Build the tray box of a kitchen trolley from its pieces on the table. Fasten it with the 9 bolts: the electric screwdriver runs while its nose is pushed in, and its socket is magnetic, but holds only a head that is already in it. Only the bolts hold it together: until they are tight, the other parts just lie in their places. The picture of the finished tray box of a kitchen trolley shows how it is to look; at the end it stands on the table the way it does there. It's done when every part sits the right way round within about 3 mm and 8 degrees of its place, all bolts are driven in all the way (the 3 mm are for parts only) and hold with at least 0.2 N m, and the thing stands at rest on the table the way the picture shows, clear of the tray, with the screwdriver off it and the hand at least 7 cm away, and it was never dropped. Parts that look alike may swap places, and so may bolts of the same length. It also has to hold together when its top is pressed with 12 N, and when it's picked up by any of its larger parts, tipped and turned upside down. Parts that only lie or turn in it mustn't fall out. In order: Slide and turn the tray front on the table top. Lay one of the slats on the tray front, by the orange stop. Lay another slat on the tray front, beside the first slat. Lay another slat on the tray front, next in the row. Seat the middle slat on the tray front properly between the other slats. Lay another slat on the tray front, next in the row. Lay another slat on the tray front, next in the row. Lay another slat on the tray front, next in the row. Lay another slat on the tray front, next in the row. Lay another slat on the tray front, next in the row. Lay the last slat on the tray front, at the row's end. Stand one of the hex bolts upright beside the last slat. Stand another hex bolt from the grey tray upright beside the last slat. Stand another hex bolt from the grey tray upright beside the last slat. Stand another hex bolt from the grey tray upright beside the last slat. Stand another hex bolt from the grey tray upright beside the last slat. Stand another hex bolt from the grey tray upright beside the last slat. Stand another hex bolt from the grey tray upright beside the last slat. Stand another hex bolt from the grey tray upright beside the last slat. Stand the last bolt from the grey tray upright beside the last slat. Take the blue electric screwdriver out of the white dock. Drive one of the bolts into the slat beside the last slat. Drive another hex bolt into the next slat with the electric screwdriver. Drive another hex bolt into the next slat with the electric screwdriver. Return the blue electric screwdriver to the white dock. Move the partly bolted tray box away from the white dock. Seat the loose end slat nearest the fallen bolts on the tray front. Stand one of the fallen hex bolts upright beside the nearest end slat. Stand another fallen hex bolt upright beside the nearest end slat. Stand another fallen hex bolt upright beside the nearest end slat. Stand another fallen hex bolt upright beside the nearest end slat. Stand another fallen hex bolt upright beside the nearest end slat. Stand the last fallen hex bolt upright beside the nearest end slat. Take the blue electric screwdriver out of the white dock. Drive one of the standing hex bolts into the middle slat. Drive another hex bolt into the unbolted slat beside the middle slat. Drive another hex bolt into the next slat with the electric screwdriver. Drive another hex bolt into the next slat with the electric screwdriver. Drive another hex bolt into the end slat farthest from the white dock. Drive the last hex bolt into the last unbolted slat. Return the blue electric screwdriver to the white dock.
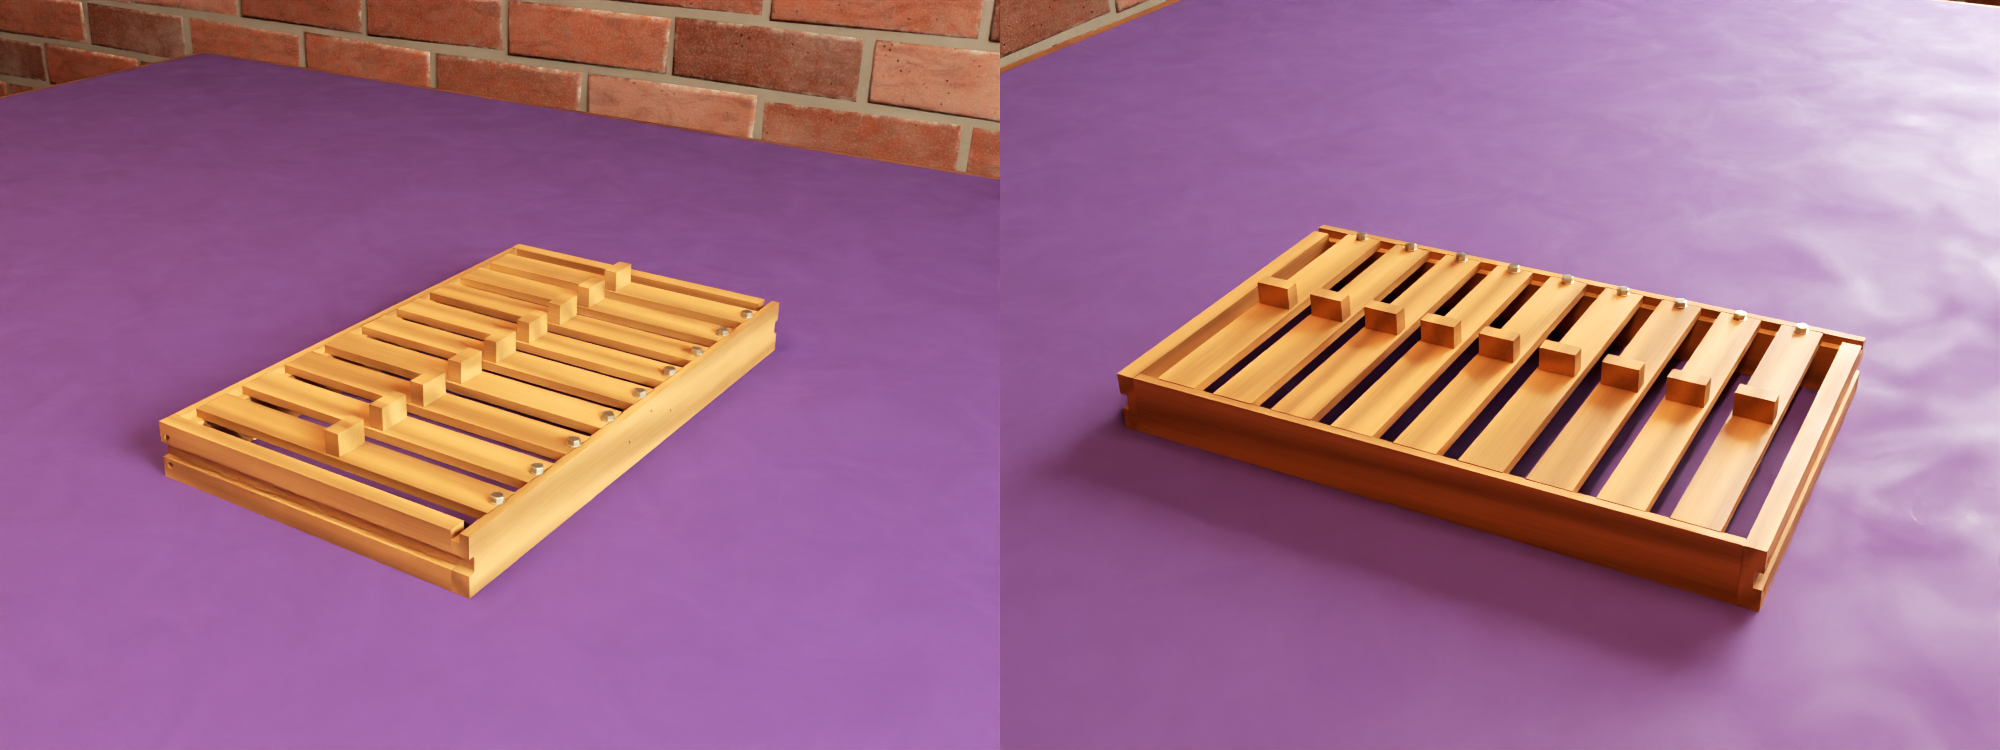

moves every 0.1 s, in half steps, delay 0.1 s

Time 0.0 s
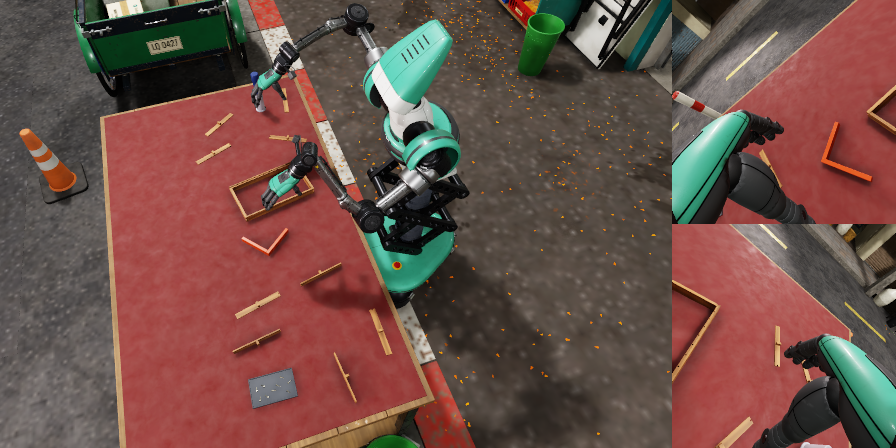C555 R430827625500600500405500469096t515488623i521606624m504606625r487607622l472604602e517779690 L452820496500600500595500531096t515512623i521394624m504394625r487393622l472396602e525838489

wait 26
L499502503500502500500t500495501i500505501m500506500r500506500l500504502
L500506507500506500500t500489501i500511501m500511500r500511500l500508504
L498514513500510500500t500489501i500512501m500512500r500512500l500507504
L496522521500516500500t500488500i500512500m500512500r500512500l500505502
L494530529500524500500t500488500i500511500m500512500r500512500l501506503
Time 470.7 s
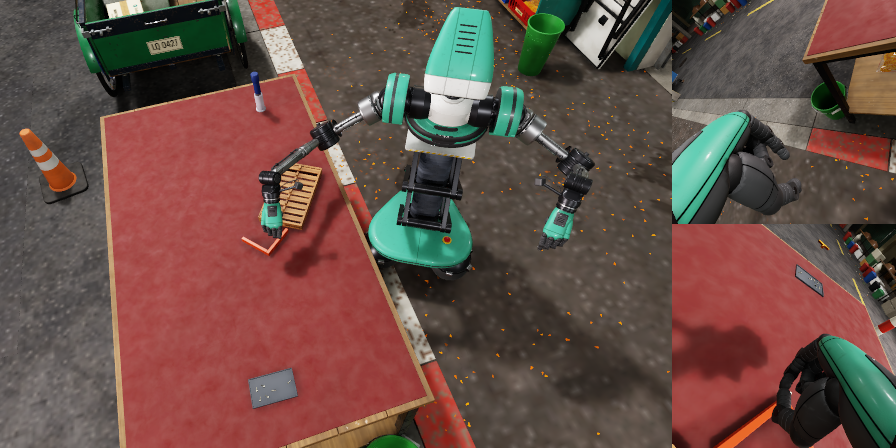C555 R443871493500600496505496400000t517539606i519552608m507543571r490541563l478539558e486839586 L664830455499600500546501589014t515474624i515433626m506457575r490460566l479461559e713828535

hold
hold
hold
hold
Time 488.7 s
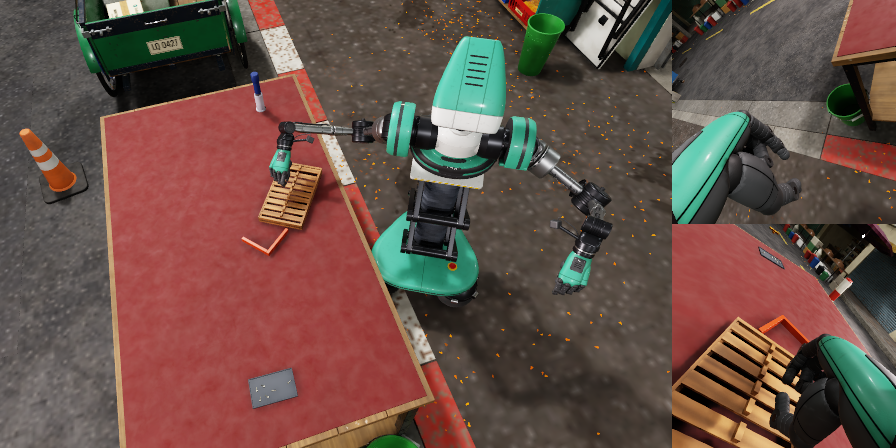C555 R445873550499598479476479405003t517534607i518560608m506543574r490540566l478539559e525856602 L666830410499600500546500589014t515474624i515433626m506457575r490460566l479461559e715828489

B547512500
B548512500
B548512500
B548512500
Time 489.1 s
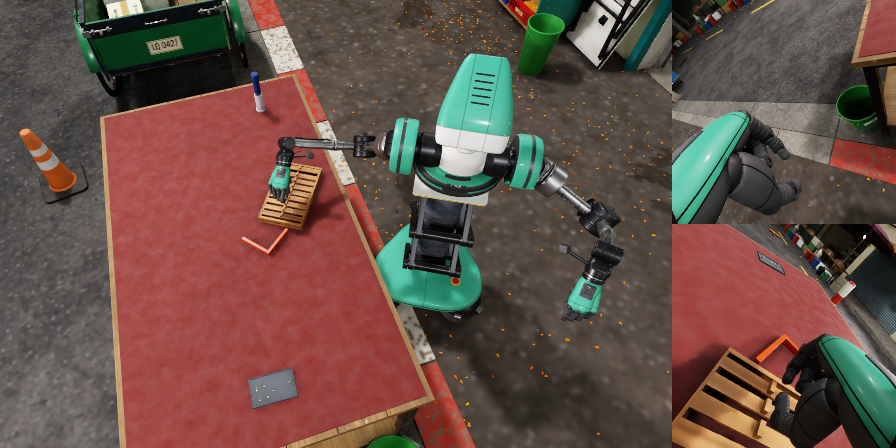C555 R446873531499598479476479405003t517534607i518560608m506543574r490540566l478539559e525856586 L667830392499600500546500589014t515474624i515433626m506457575r490460566l479461559e716828473

B548512500
B548513500
B547513500
B546512500
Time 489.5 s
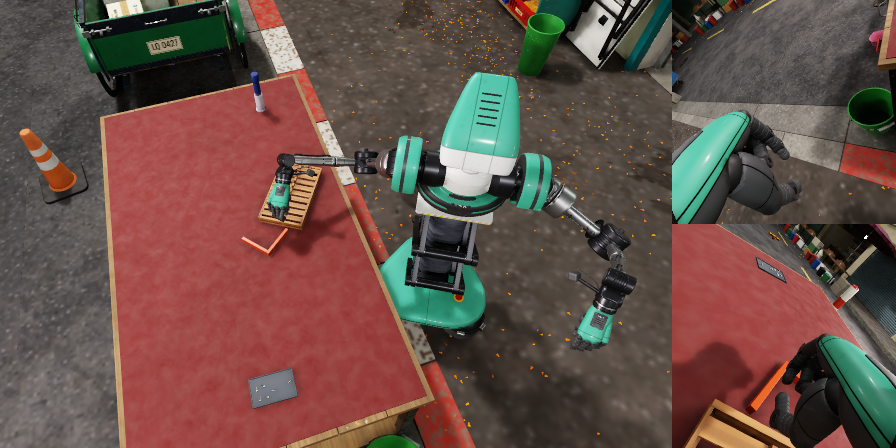C555 R447873510499598479476479405003t517534607i518560608m506543574r490540566l478539559e526856564 L668830370499600500546500589014t515474624i515433626m506457575r490460566l479461559e717828451

B545511500
B543511500
B540510500
B538510500
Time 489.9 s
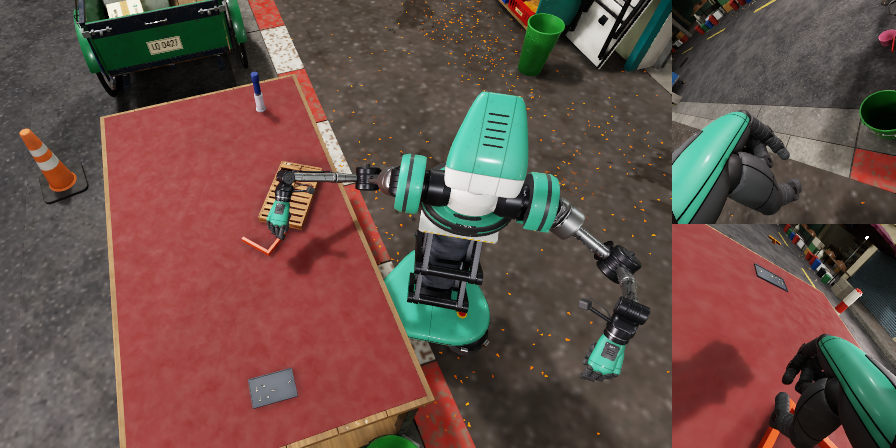C555 R448873489499598479476479405003t517534607i518560608m506543574r490540566l478539559e527856544 L669830350499600500546500589014t515474624i515433626m506457575r490460566l479461559e718828431

B536509500
B533508500
B530508500
B527507500
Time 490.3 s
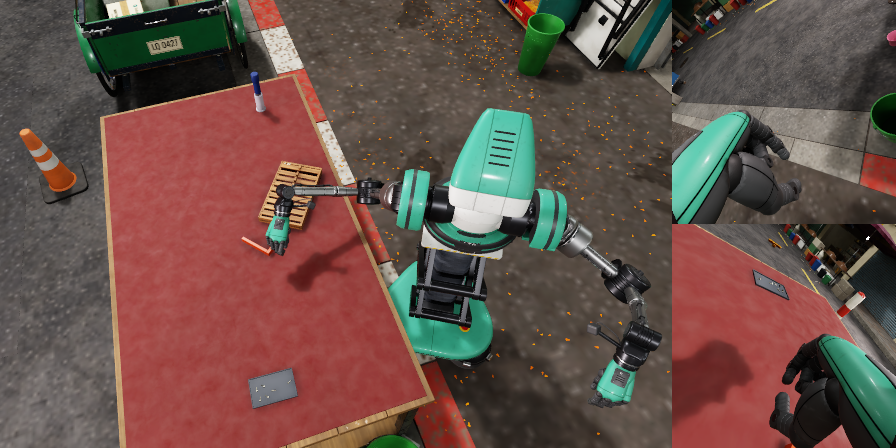C555 R448873473498598479476479405003t517534607i518560608m506543574r490540566l478539559e528856528 L669830334499600500546500589014t515474624i515433626m506457575r490460566l479461559e718828415

B524506500
B520505500
B517505500
B513503500
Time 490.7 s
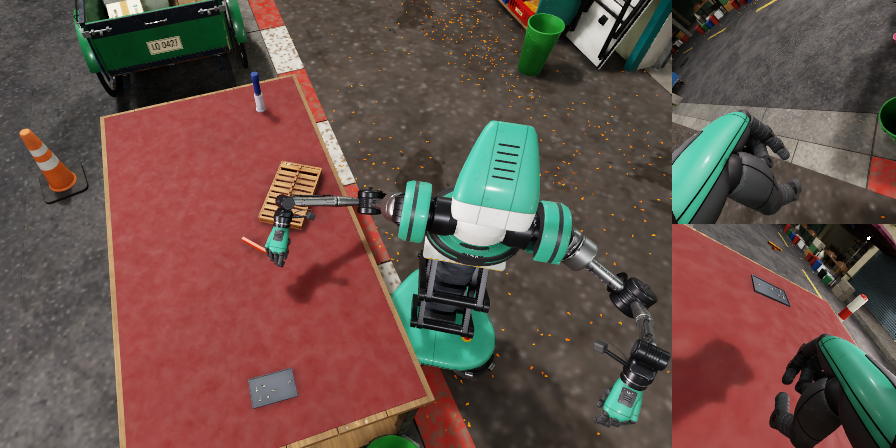C555 R449873462499598479476479405003t517534607i518560608m506543574r490540566l478539559e528856517 L670830323499600500546500589014t515474624i515433626m506457575r490460566l479461559e719828404

B509502500
B505501500
hold
hold
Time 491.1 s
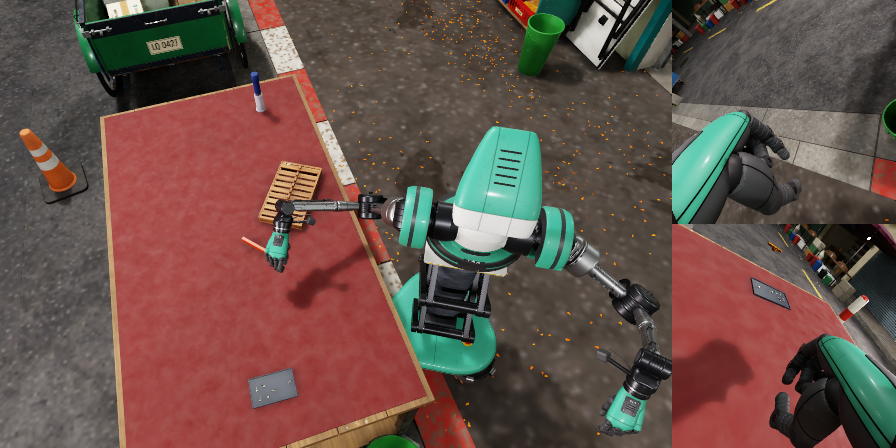C555 R449873458499598479476479405003t517534607i518560608m506543574r490540566l478539559e528856513 L670830319499600500546500589014t515474624i515433626m506457575r490460566l479461559e719828400

hold
hold
hold
hold
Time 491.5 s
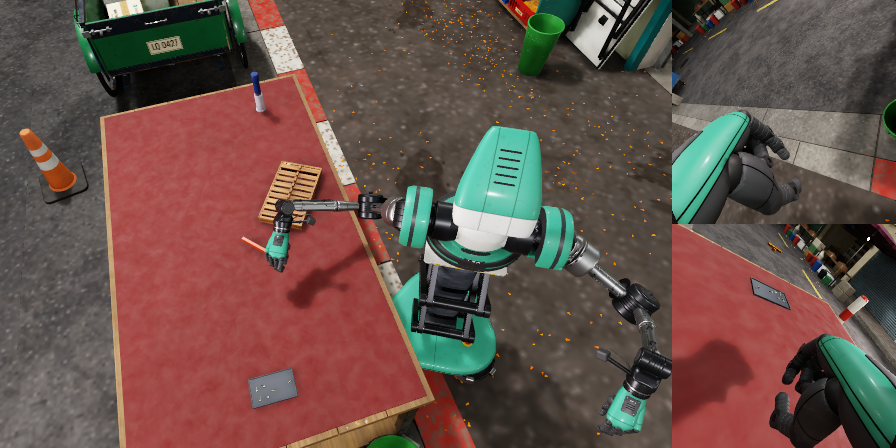C555 R449873458499598479476479405003t517534607i518560608m506543574r490540566l478539559e528856513 L670830319499600500546500589014t515474624i515433626m506457575r490460566l479461559e719828400

hold
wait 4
R500500496
R498500485
R496502465502498499500
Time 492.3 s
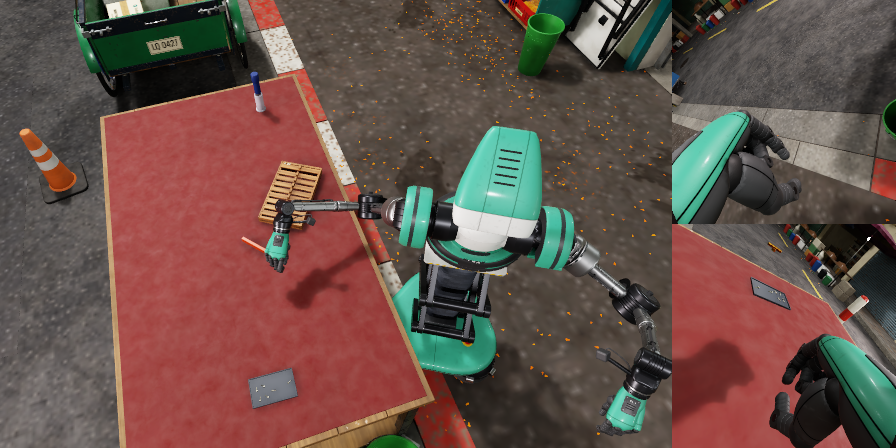C555 R449873457499598479476479405003t517534607i518560608m506543574r490540566l478539559e528856513 L670830319499600500546500589014t515474624i515433626m506457575r490460566l479461559e719828400

R495504443503496501500
R493506423504496500500
R491508408504496500500
R489508398505496501500
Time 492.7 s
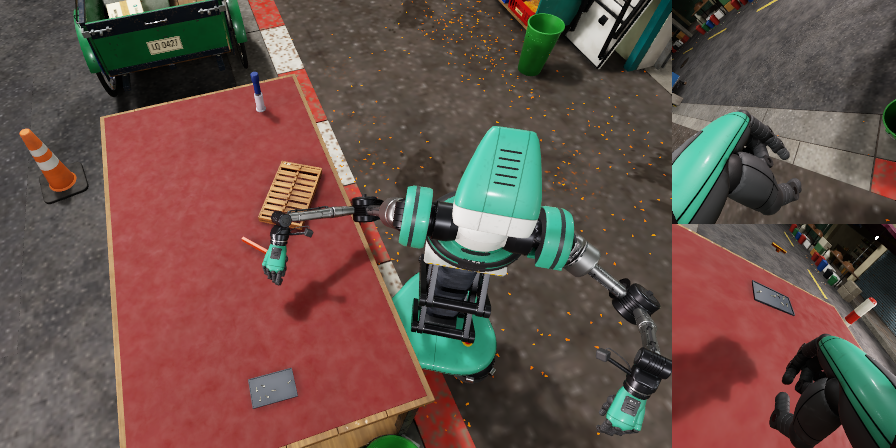C555 R448874444500598482479482404003t517534607i518560608m506543574r490540566l478539560e523856509 L670830319499600500546500589014t515474624i515433626m506457575r490460566l479461559e719828400

R490506395505496501500
R489506393504496500500
R487508394503496501500
R488508396504496502500
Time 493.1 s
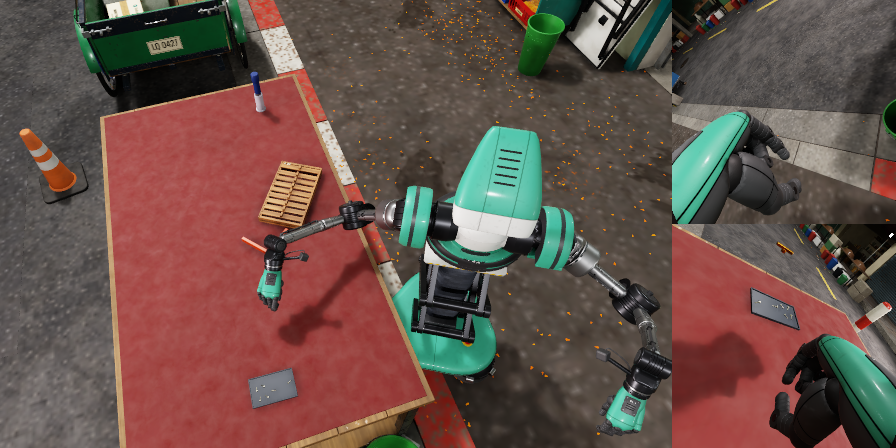C555 R445876421500599486482486403003t517534607i518560608m506543574r490540566l478539560e512855501 L670830319499600500546500589014t515474624i515433626m506457575r490460566l479461559e719828400

R488508396504496502500
R490508395503496501500
R492508394503494501500
R492508394504494502500
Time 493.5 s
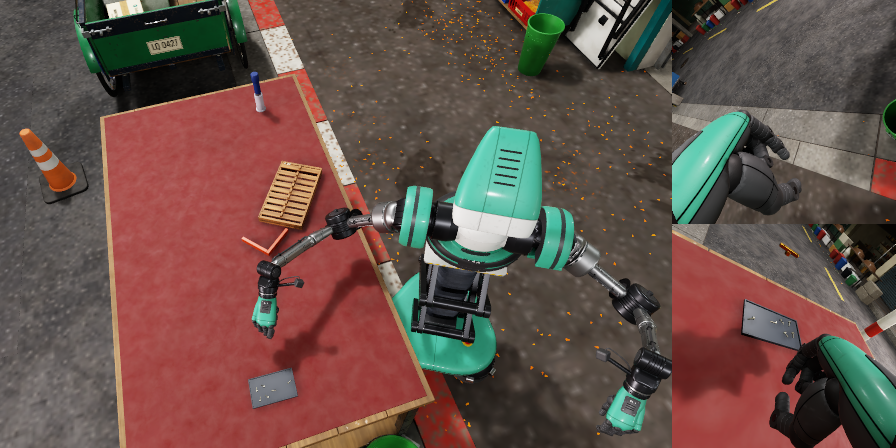C555 R443878398501599489486490402003t517534607i518560608m506543574r490540566l478539560e501850489 L670830319499600500546500589014t515474624i515433626m506457575r490460566l479461559e719828400

R490508395504496502500
R490508395503496501500
R491506397503496501500
R490504402504496502500
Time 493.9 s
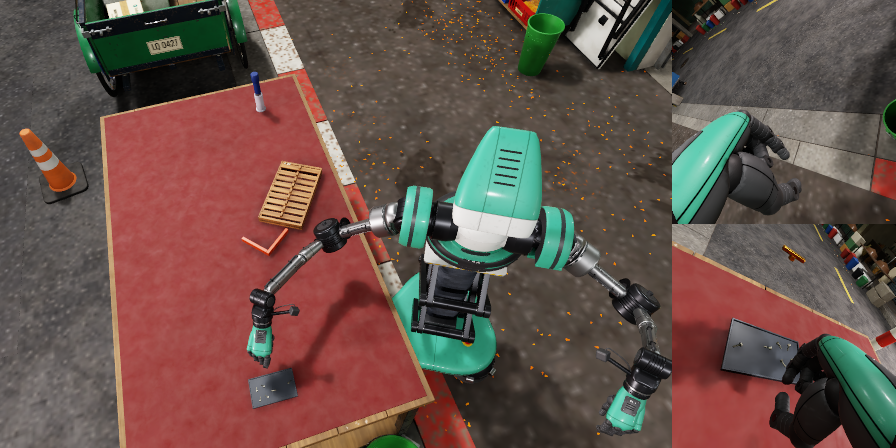C555 R441881376501600494490494401003t517534607i518560608m506543574r490540566l478539560e492843472 L670830319499600500546500589014t515474624i515433626m506457575r490460566l479461559e719828400

R490504411
R494504425501498502500
R497502446501498502500
R498500469
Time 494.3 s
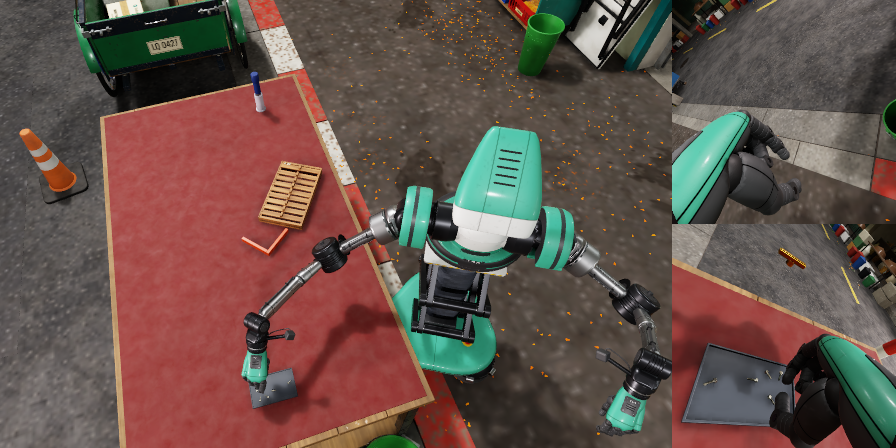C555 R439882359500600497492497400003t517534607i518560608m506543574r490540566l478539560e492839451 L670830319499600500546500589014t515474624i515433626m506457575r490460566l479461559e719828400

R499500487498498501500
hold
hold
R502498499
hold
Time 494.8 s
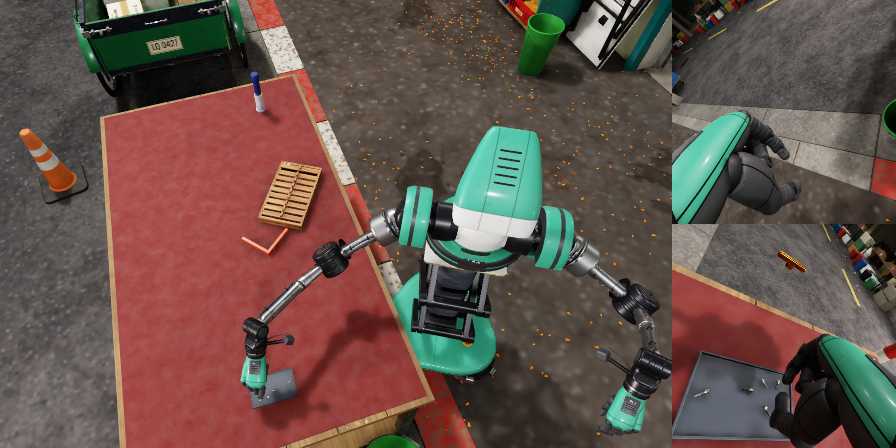C555 R439882356500600496493496400003t517534607i518560608m506543574r490540566l478539560e493838445 L670830319499600500546500589014t515474624i515433626m506457575r490460566l479461559e719828400

hold
R500500500
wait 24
Ri500501500
R504506500t500499500
R509516499
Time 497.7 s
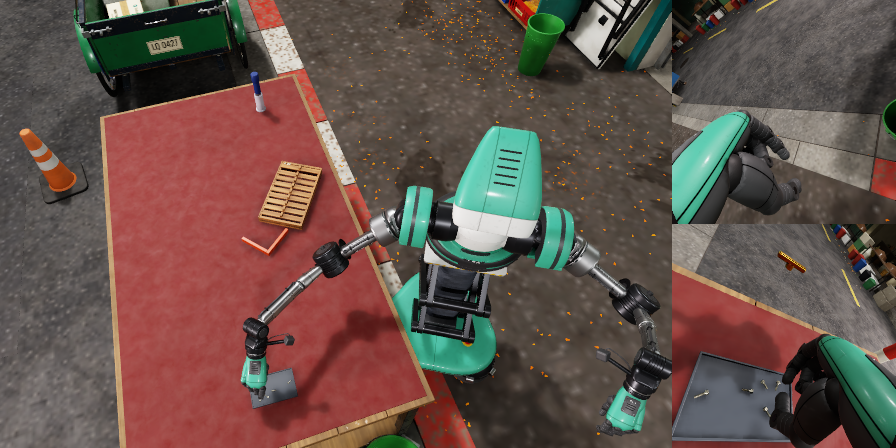C555 R439882356500600496493496400003t517534607i518560608m506543574r490540566l478539560e493838445 L670830319499600500546500589014t515474624i515433626m506457575r490460566l479461559e719828400

R518530499
R527544498
R525546499501502502500
R516536500
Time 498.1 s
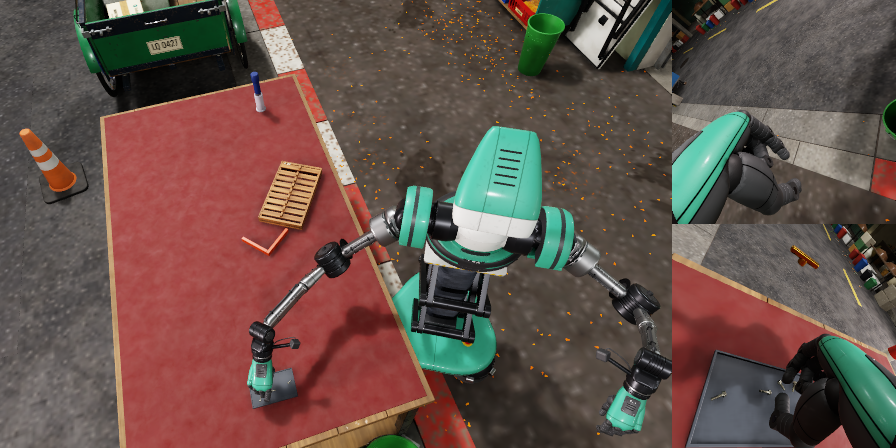C555 R444890356500600496493496400004t517533607i518561608m506543574r490540566l478539560e494842447 L670830319499600500546500589014t515474624i515433626m506457575r490460566l479461559e719828400

R509524499
R504514500
R500508500
hold
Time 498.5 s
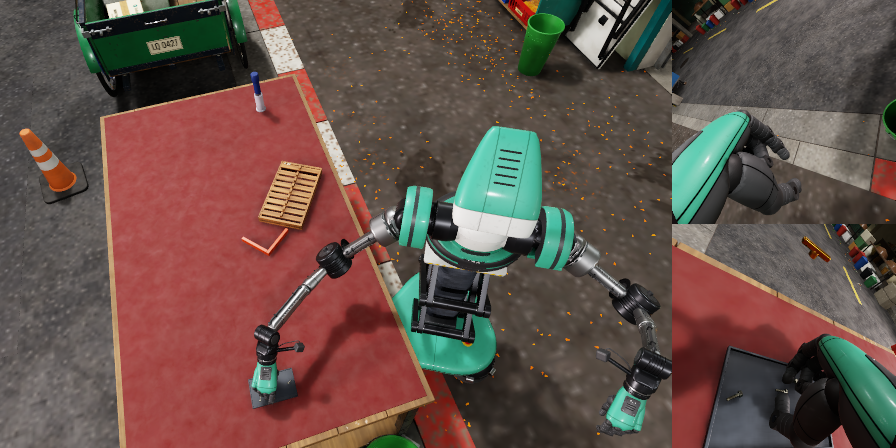C555 R445894355499600497492497400004t517533607i518561608m506543574r490540566l478539560e495844448 L670830319499600500546500589014t515474624i515433626m506457575r490460566l479461559e719828400

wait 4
R501500502
R501502502
hold
R502504499
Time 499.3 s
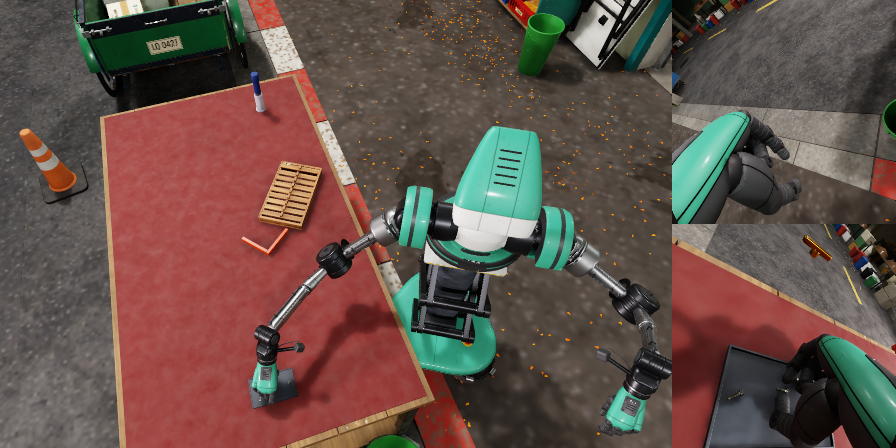C555 R445895356499600497492497400004t517533607i518561608m506543574r490540566l478539560e495845448 L670830319499600500546500589014t515474624i515433626m506457575r490460566l479461559e719828400

hold
R500502500
R500502500
hold
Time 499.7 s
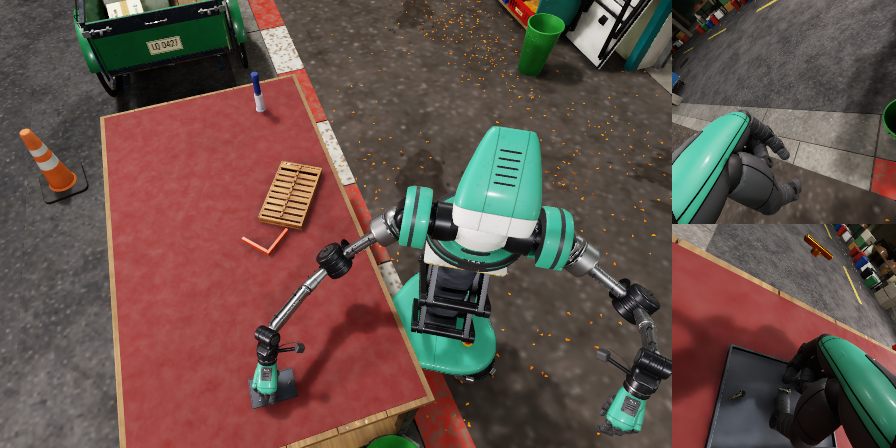C555 R445895355499600497492497400004t517533607i518561608m506543574r490540566l478539560e495845448 L670830319499600500546500589014t515474624i515433626m506457575r490460566l479461559e719828400

R501502502
R501504502
R500500500
Rt501500500
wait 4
Ri500499500
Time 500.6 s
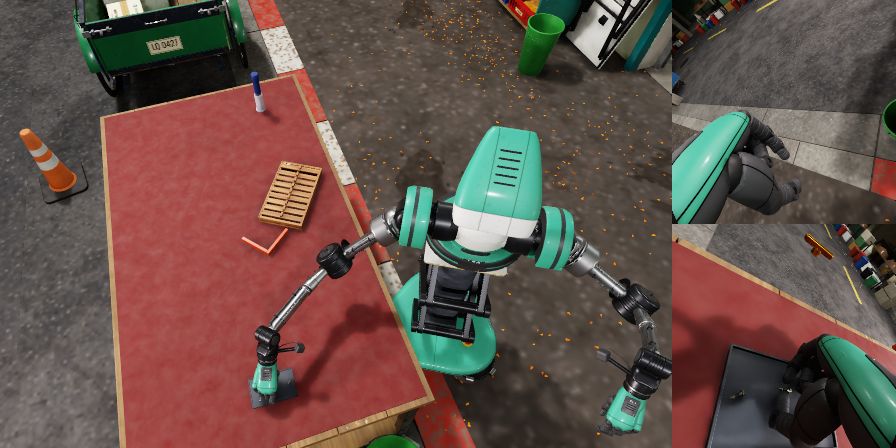C555 R445896355499600497492497400004t518533606i518561608m506543574r490540566l478539560e495845448 L670830319499600500546500589014t515474624i515433626m506457575r490460566l479461559e719828400

Rt500504500i500495500
hold
R500502500i500495500
Rt500502500i501495500
R501496502i501495500
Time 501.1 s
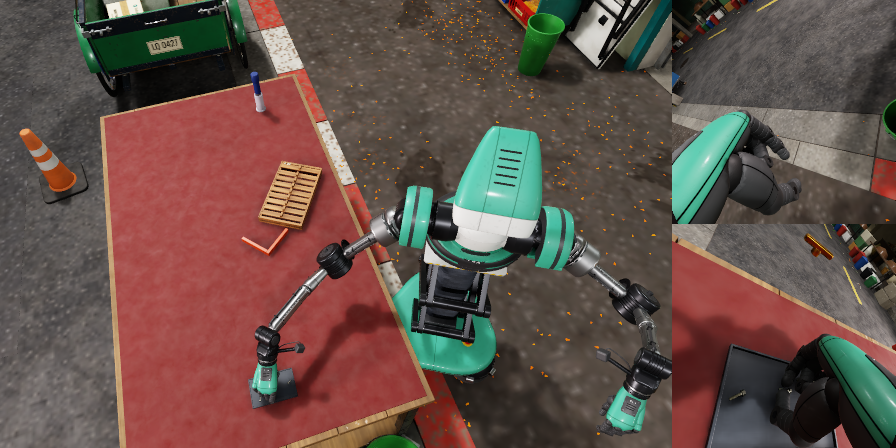C555 R445896355499600497492496400000t518537606i519555608m506543574r490540566l478539560e495845448 L670830319499600500546500589014t515474624i515433626m506457575r490460566l479461559e719828400

R499498503t499502500
R498506501t500503500
Rt500504500
R500506500t500500499r500500499
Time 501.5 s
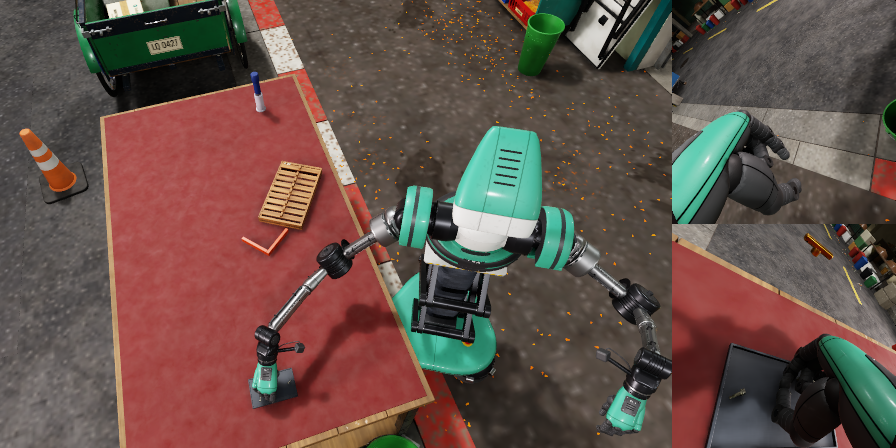C555 R445896356499600496492496400000t518539606i520552608m506543574r490540566l478539560e495845448 L670830319499600500546500589014t515474624i515433626m506457575r490460566l479461559e719828400

Ri500498499m500500499r500500498l501500499
R500504500m500500498l501500498
Ri500499500r500501498
Rt500501500
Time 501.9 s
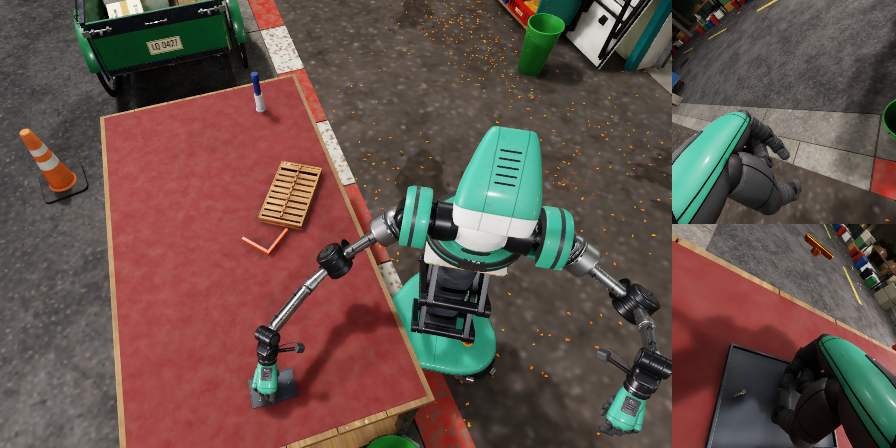C555 R445896355499600496492496400000t517538606i519551607m506543572r490540564l479539558e495845448 L670830319499600500546500589014t515474624i515433626m506457575r490460566l479461559e719828400

Rm500500499
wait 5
Rl500501499
hold
Re510510490
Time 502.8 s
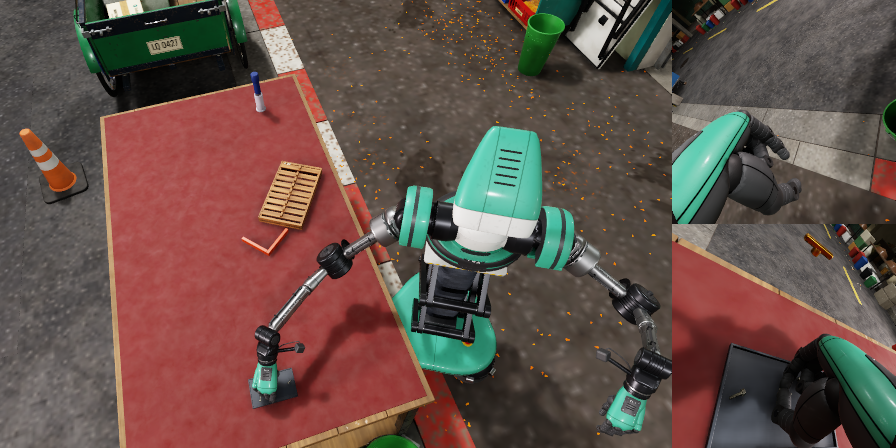C555 R445896355499600496492496400000t517538606i519551607m506543571r490541563l479540557e495845448 L670830319499600500546500589014t515474624i515433626m506457575r490460566l479461559e719828400

R500502500
R502500499
R500498500
R500496500
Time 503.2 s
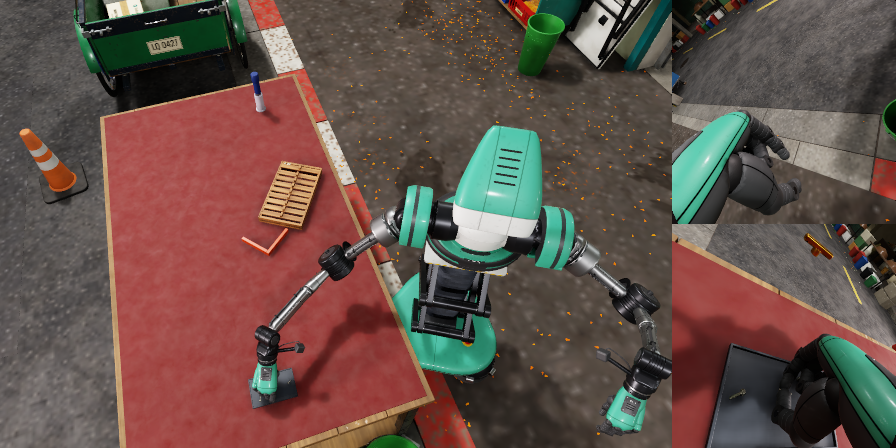C555 R445896355499600497492497400000t517538606i519551608m506543571r490541563l479540557e497846447 L670830319499600500546500589014t515474624i515433626m506457575r490460566l479461559e719827400

R500490500
R500484500
R500476500
R500468500
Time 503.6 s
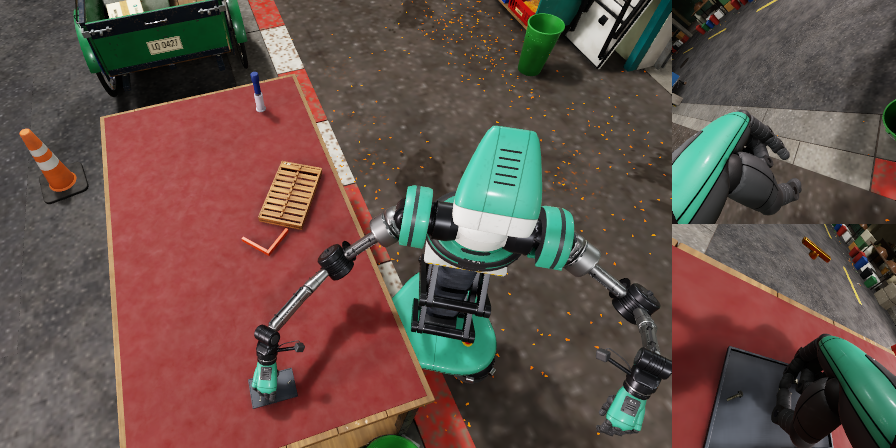C555 R445893355499600497492497400000t517538606i519551608m506543571r490541563l479540557e496846447 L670830319499600500546500589014t515474624i515433626m506457575r490460566l479461559e719827400

R500452500
R500438500
R500430500
R501430502
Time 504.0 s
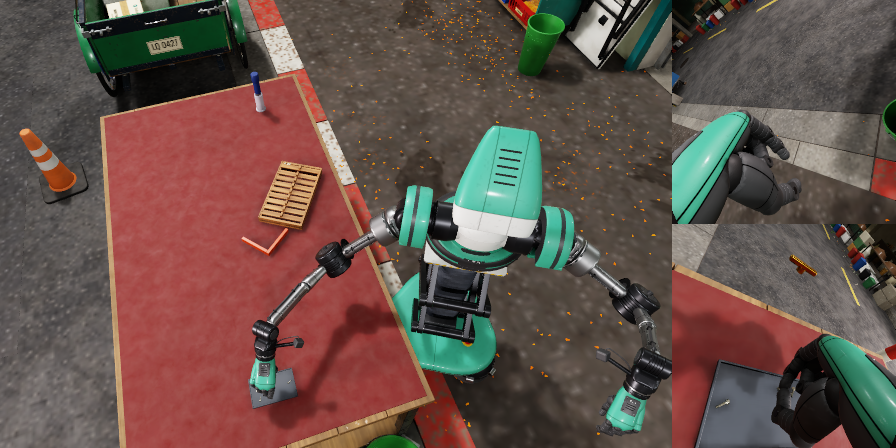C555 R445882355499600497492497400000t517538606i519551608m506543571r490541563l479540557e495843448 L670830319499600500546500589014t515474624i515433626m506457575r490460566l479461559e719827400

R501444502
R500464500
R500482500
R500494500
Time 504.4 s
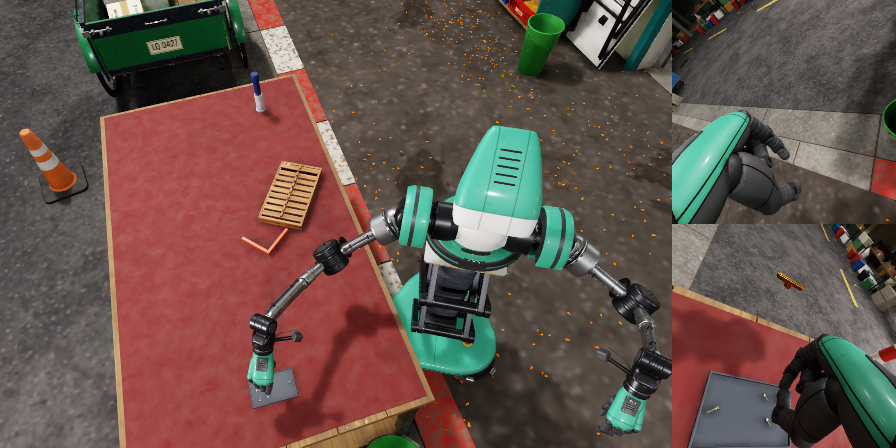C555 R445872355499600497492497400000t517538606i519551608m506543571r490541563l479540557e493840448 L670830319499600500546500589014t515474624i515433626m506457575r490460566l479461559e719827400

hold
hold
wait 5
Ri500499499
hold
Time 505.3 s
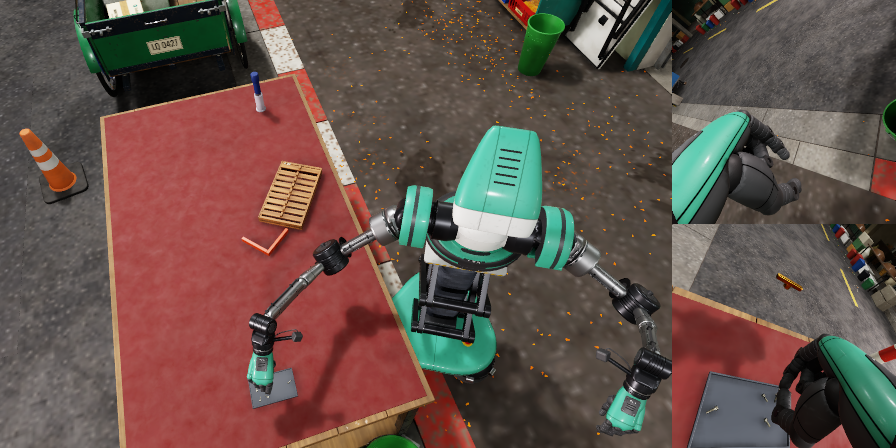C555 R445872355499600497492497400000t517538606i519551608m506543571r490541563l479540557e493840448 L670830319499600500546500589014t515474624i515433626m506457575r490460566l479461559e719827400

hold
hold
B497499500
B492498500
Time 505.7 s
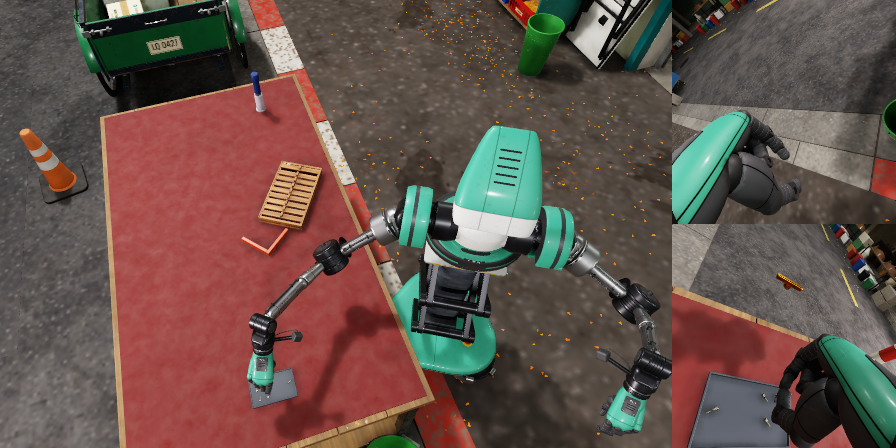C555 R445872355499600497492497400000t517538606i519551608m506543571r490541563l479540557e493840448 L670830319499600500546500589014t515474624i515433626m506457575r490460566l479461559e719827400

B484496500
B476494500
R500496507499500498500 B468492500
R500496504 B461490500
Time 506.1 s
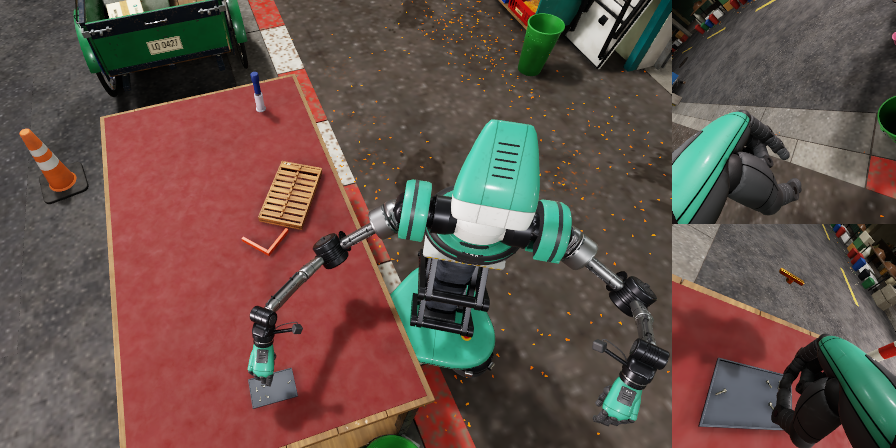C555 R445872364499600497492497400000t517538606i519551608m506543571r490541563l479540557e492840455 L670830327499600500546500589014t515474624i515433626m506457575r490460566l479461559e719827407

B455488500
B449487500
B444486500
B440485500
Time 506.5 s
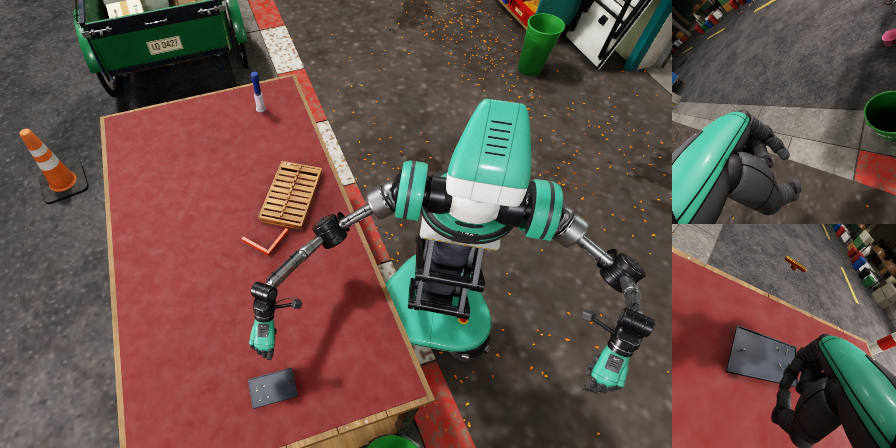C555 R444872385500600497492497400000t517538606i519551608m506543571r490541563l479540557e491840474 L669830348499600500546500589014t515474624i515433626m506457575r490460566l479461559e718827426

B436484500
B433483500
B431482500
B431482500
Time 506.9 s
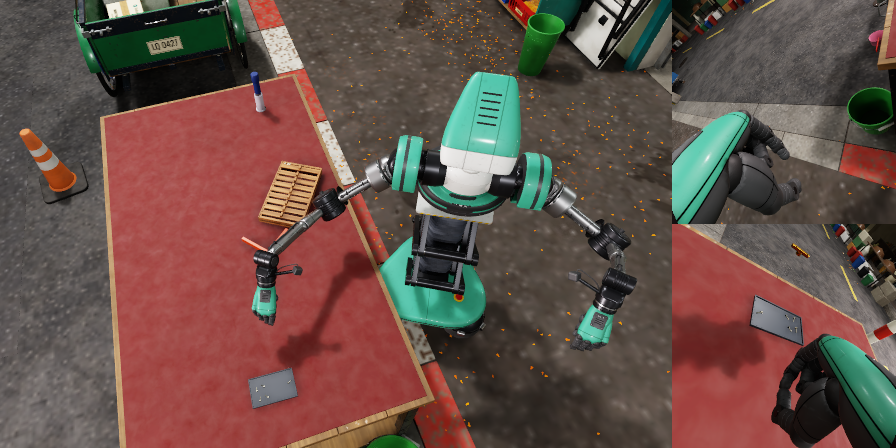C555 R443872414500600497492497400000t517538606i519551608m506543571r490541563l479540557e490840503 L668830377499600500546500589014t515474624i515433626m506457575r490460566l479461559e717827455

B431482500
B432483500
R500500500 B434483500
B437484500
